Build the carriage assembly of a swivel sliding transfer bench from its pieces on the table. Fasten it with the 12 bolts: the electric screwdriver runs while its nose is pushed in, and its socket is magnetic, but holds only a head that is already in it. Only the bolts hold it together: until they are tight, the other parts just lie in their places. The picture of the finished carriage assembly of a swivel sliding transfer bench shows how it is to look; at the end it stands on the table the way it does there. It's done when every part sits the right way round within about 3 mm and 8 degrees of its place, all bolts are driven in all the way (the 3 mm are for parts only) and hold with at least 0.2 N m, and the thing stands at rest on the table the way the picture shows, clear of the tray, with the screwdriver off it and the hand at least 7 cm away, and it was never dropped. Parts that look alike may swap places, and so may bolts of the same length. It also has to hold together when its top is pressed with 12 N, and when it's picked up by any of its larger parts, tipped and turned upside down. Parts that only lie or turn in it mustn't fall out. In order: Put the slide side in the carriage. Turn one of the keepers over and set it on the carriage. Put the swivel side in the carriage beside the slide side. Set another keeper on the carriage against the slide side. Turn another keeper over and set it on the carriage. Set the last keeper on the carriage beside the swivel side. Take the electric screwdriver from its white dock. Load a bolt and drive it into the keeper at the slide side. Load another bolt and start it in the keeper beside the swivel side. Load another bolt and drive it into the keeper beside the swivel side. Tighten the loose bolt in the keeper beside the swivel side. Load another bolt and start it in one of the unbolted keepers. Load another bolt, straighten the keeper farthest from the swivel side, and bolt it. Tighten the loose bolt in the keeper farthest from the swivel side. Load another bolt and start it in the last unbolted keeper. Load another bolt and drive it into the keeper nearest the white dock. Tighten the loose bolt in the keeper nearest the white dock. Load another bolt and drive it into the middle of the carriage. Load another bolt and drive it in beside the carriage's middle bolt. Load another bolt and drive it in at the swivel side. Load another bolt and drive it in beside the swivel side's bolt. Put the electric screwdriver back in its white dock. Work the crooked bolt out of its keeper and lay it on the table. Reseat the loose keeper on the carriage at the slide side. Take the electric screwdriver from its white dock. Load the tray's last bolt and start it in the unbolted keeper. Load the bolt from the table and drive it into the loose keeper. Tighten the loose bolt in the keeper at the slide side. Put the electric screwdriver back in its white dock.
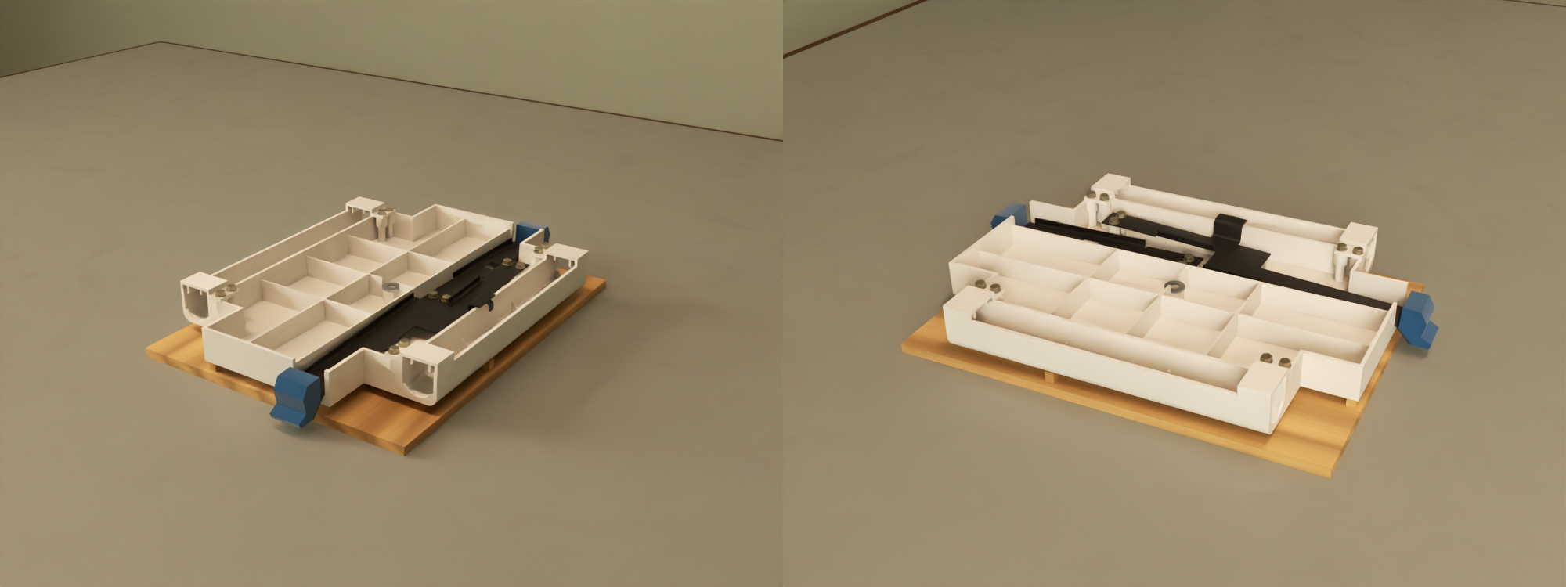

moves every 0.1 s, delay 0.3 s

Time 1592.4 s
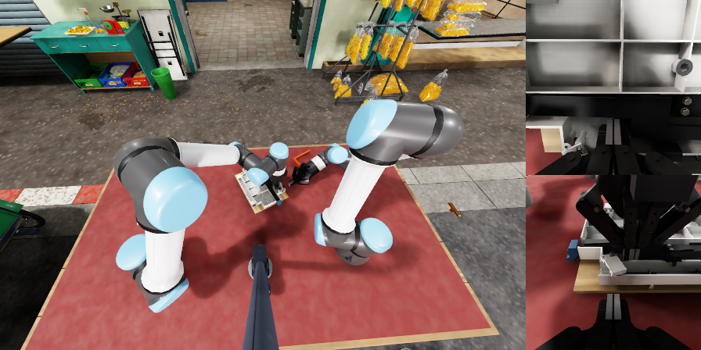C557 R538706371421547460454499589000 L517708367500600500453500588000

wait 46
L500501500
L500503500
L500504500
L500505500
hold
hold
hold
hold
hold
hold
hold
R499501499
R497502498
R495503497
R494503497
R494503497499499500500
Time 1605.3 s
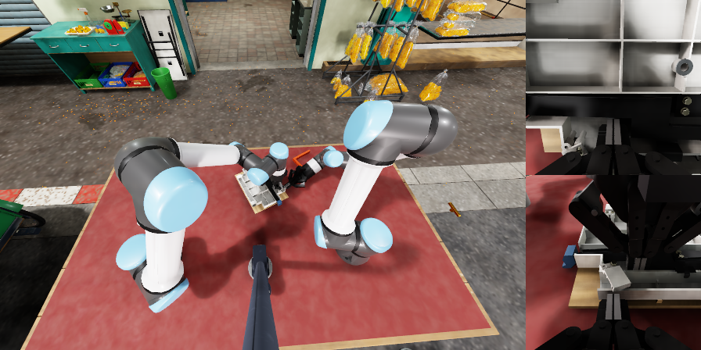C557 R532708368422547459454500589000 L517708367500600500453500588000

hold
hold
hold
hold
hold
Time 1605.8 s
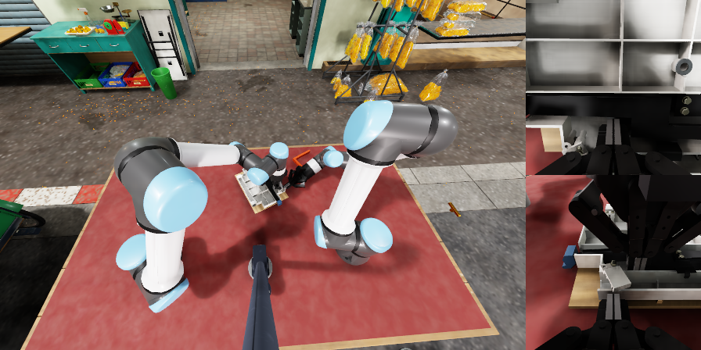C557 R532708367422547459454500589000 L517708367500600500453500588000

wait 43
L500499500
hold
hold
hold
hold
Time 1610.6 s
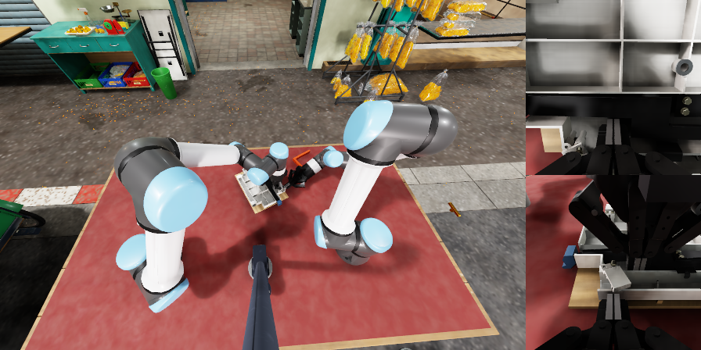C557 R532708367422547459454500589000 L517708367500600500453500588000

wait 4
R500499500
hold
R500500500
R500501500
hold
hold
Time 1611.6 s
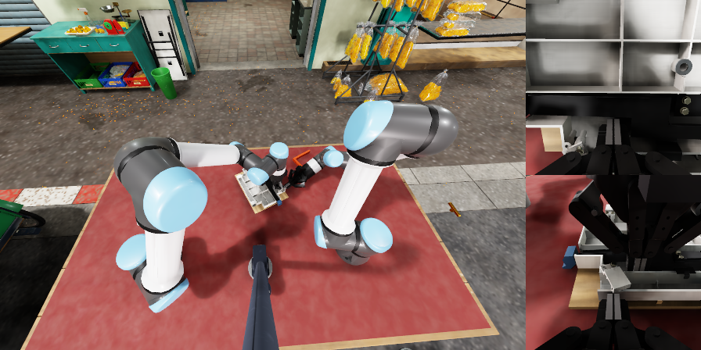C557 R532708367422547459454500589000 L517708367500600500453500588000

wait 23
L500501500
hold
hold
hold
hold
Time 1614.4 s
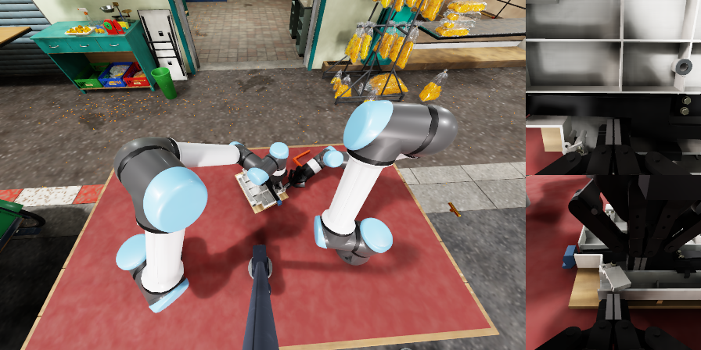C557 R532708367422547459454500589000 L517708367500600500453500588000

L500499500
hold
L500501500
hold
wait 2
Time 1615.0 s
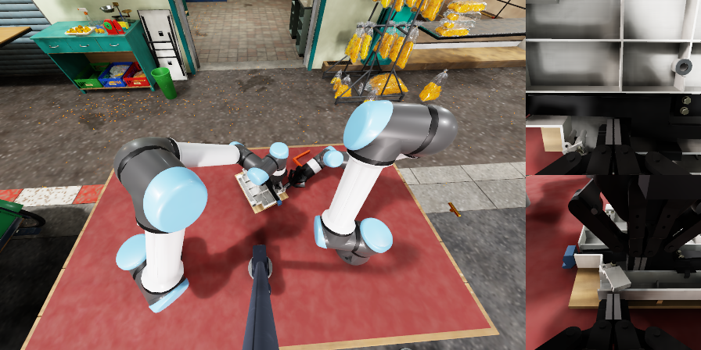C557 R532708367422547459454500589000 L517708367500600500453500588000

L500502500
L500504500
L500505500
L500506499
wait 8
R500499500
hold
R500498499
R500498499
R500498499
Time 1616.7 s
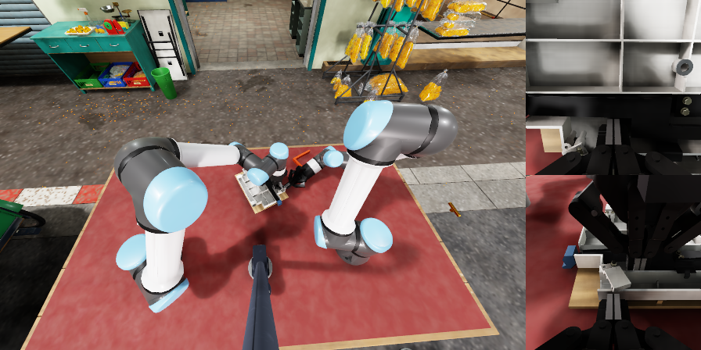C557 R532708368422547459454500589000 L517708367500600500453500588000

R500498500
R500497500
hold
hold
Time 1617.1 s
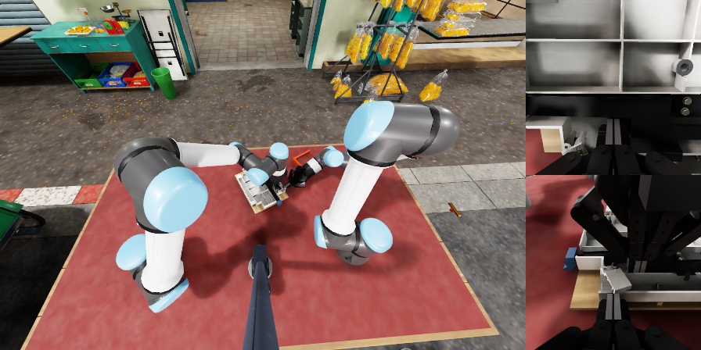C557 R532707367422547459454500589000 L517708367500600500453500588000

hold
hold
hold
hold
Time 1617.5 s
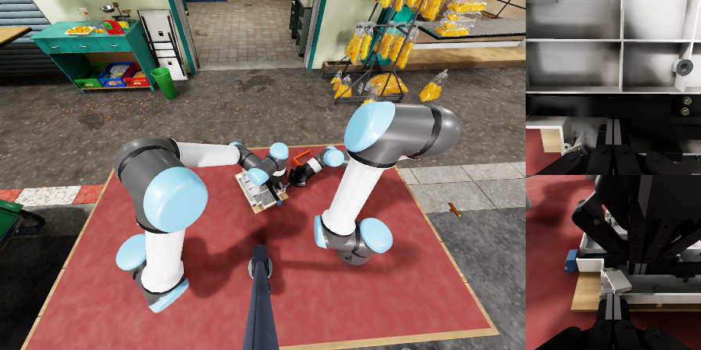C557 R532706367422547459454500589000 L517708367500600500453500588000

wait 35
L500508499
L500509499
L500510499
hold
hold
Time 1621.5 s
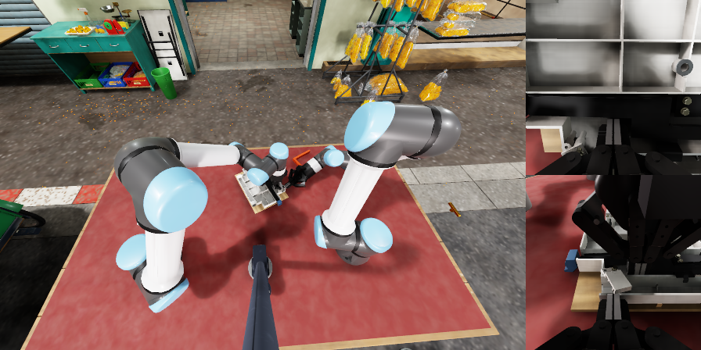C557 R532706367422547459454500589000 L517708367500600500453500588000

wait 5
R500499500
R499498500
R499498500
R499498500
R499498500
R499498500
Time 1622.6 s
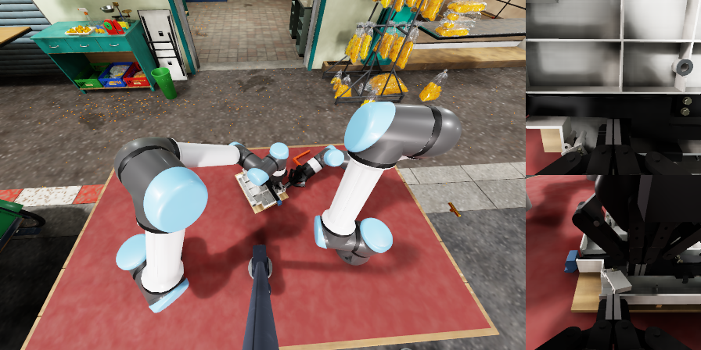C557 R532705367422547459454500589000 L517708367500600500453500588000

R499498499
R499498499
R499498499
hold
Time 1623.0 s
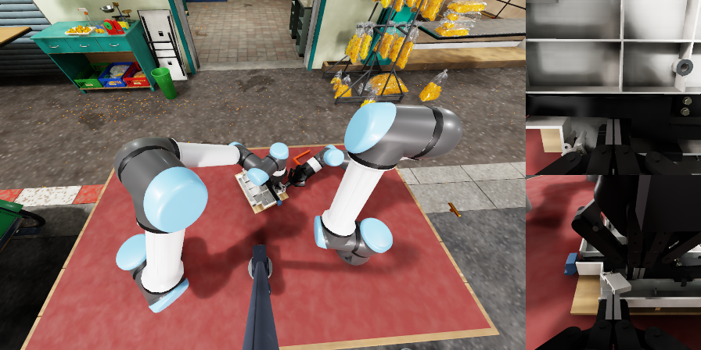C557 R532705367422547459454500589000 L517708367500600500453500588000

hold
hold
hold
hold
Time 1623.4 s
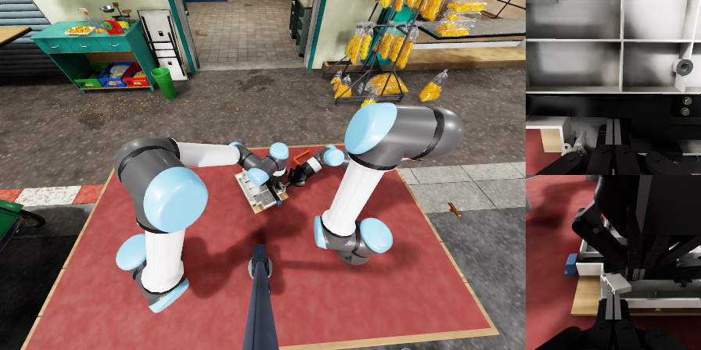C557 R532704367422548459454500589000 L517708367500600500453500588000

hold
hold
hold
hold
hold
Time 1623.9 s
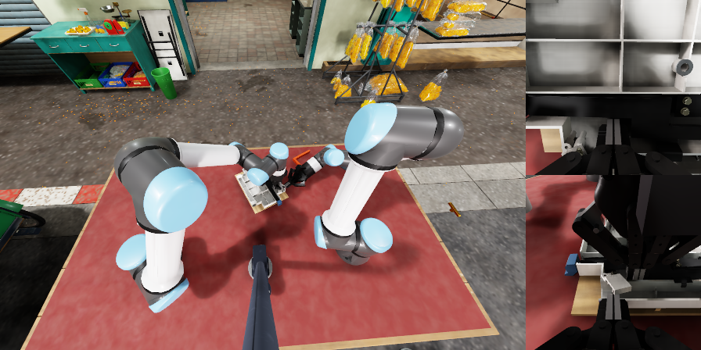C557 R532704367422548459454500589000 L517708367500600500453500588000

hold
hold
hold
hold
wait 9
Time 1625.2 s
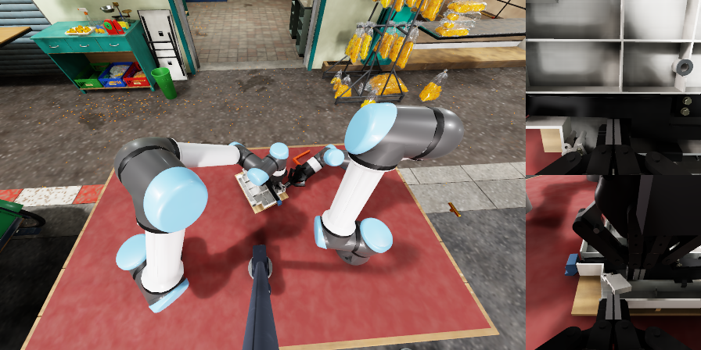C557 R532704367422548459453500589000 L517708367500600500453500588000

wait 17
L500511500
R499498499
L500512500
R499498500
hold
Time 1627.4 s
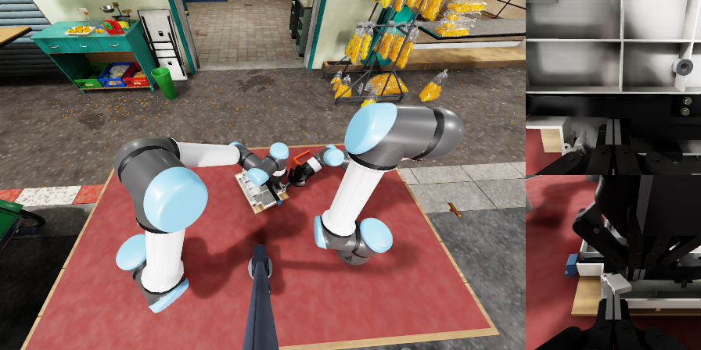C557 R532704367422548459454500589000 L517708367500600500453500588000

hold
hold
hold
hold
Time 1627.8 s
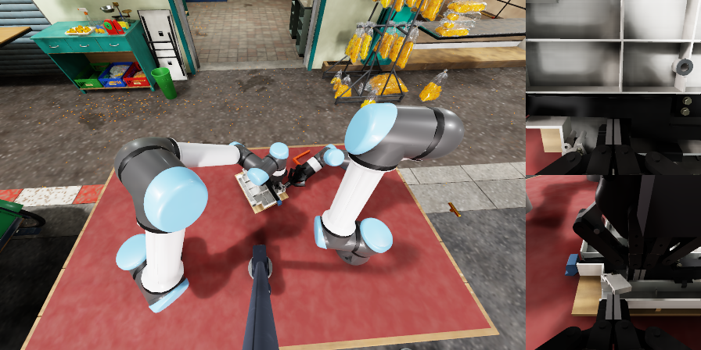C557 R532704367422548459453500588000 L517708367500600500453500588000

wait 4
R498497500 L500513500
hold
R498497499 L500514500
hold
hold
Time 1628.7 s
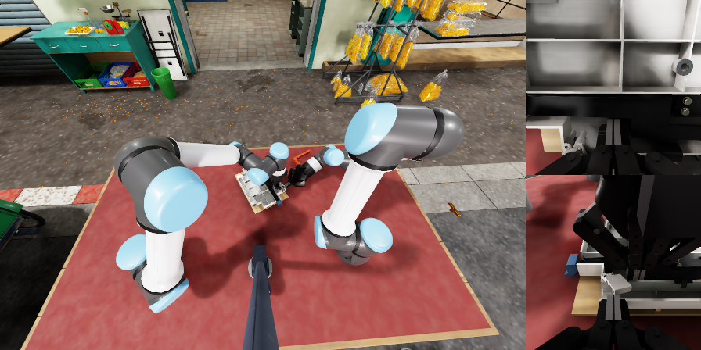C557 R532704367422548459453500588000 L517708367500600500453500588000

hold
hold
hold
hold
hold
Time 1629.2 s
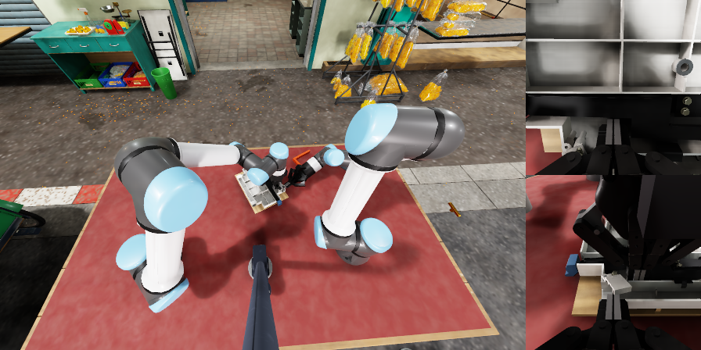C557 R532704367422548459454500589000 L517708367500600500453500588000

hold
hold
hold
hold
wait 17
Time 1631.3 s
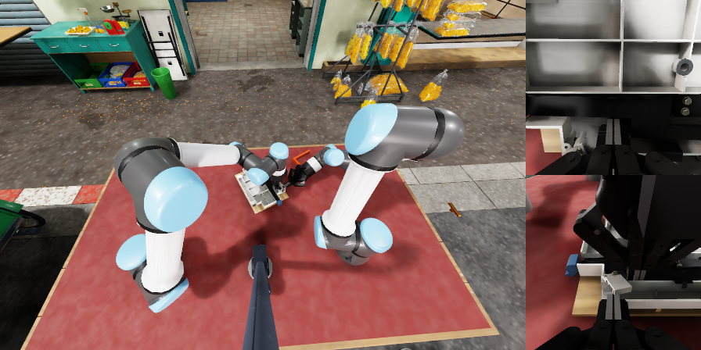C557 R532704367422548459453500589000 L517708367500600500453500588000

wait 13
R498496500
hold
R498495500 L500515499
hold
R498495499
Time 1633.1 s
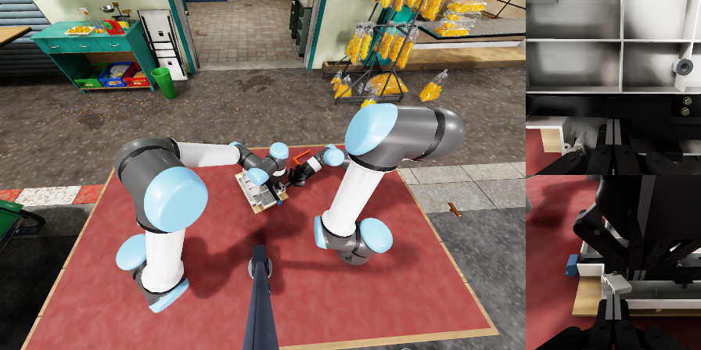C557 R532704367423548459453500588000 L517708367500600500453500588000

L500516500
hold
hold
hold
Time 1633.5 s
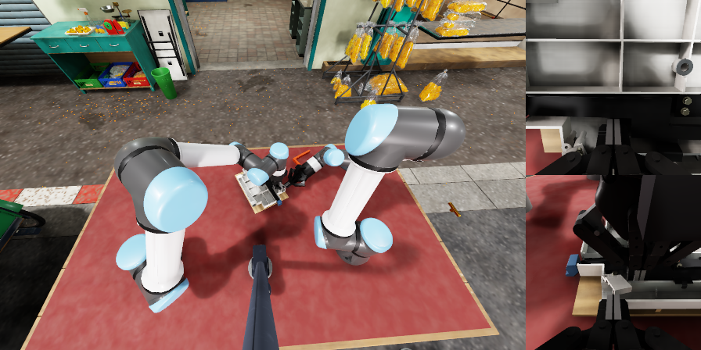C557 R532704367423549459454500589000 L517708367500600500453500588000

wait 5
R497495499
hold
R497494499
hold
R497494499 L500517500
hold
R496494499
hold
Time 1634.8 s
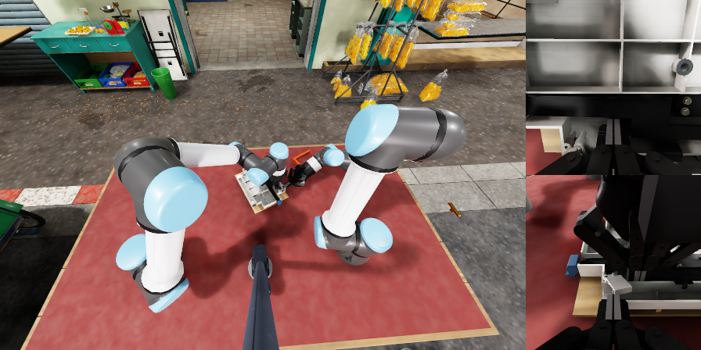C557 R532704367423549459454500589000 L517708367500600500453500588000

hold
R497494499
hold
hold
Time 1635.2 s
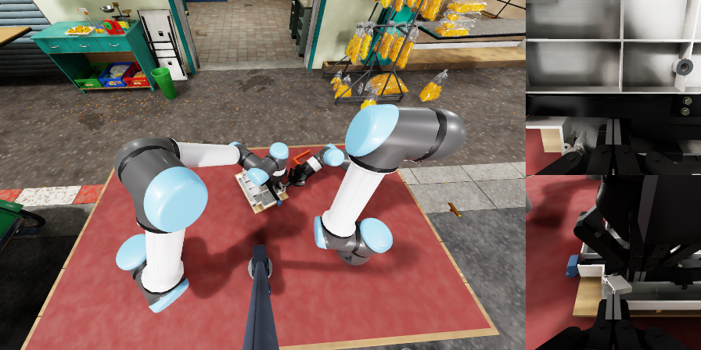C557 R532704367423549459453500588000 L517708367500600500453500588000

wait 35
L500518500
hold
R496493499
hold
hold
hold
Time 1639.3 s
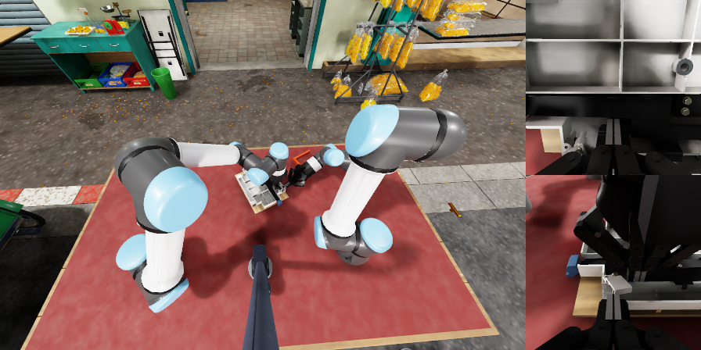C557 R532704367423549459454500589000 L517708367500600500453500588000

R496493499
hold
hold
hold
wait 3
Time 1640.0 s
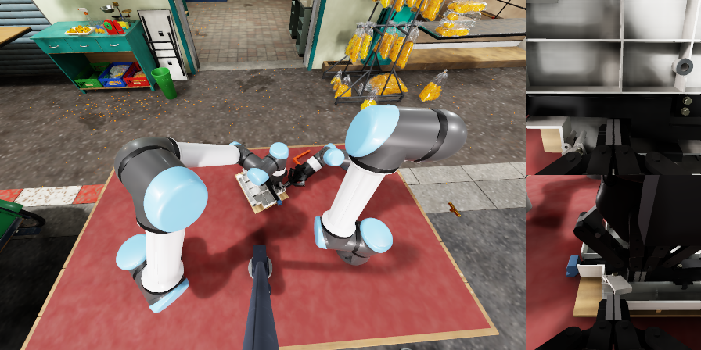C557 R532704367423550459453500589000 L517708367500600500453500588000

hold
L500519500
R497494499
hold
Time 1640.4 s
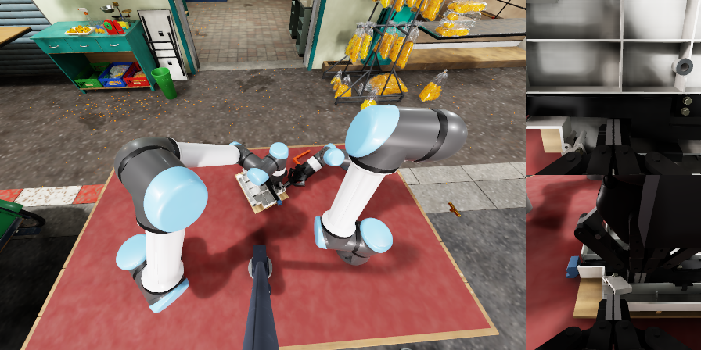C557 R531703367423549459453500588000 L517708367500600500453500589000

R497493499 L500520500
hold
hold
hold
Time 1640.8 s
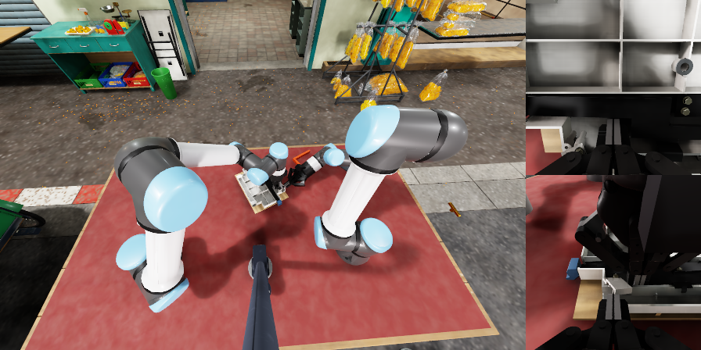C557 R531703366423549459454500589000 L517708367500600500454501589000

hold
hold
hold
hold
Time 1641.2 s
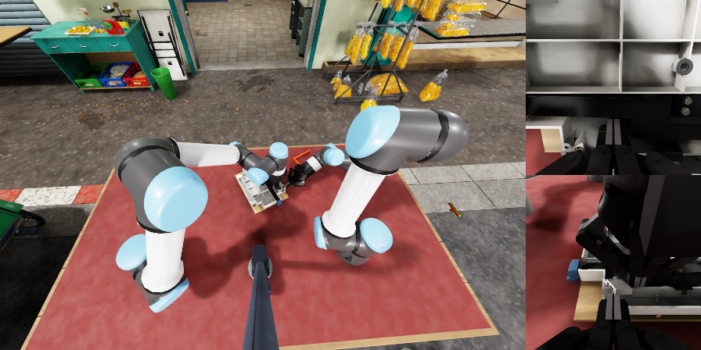C557 R531702366423549459453500588000 L517708367500600500453500589000

hold
hold
hold
hold
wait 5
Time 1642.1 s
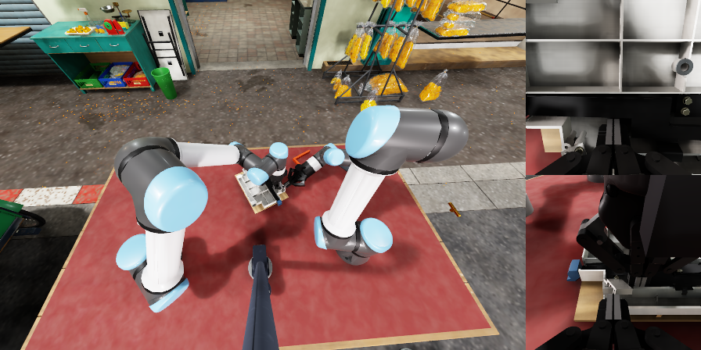C557 R531702366423549459453500588000 L517708367500600500453500588000

hold
hold
hold
hold
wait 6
